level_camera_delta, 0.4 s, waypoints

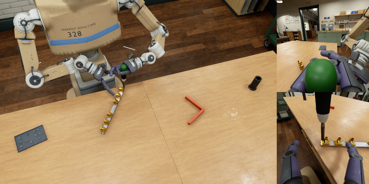R -115 1080 844, 84 47 -28, -31 0 -95, 126, tips 0 -75 146, 0 74 146. L -134 944 795, -84 -3 -55, -55 -2 84, 0, tips 0 2 140, 0 19 73. Base. Camera 1131, 1 81 59, 100 -1 0

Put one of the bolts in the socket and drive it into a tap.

R500500500500499500500t500500500i500500500 L500502500500500499500t500494498i500470448 B500499500
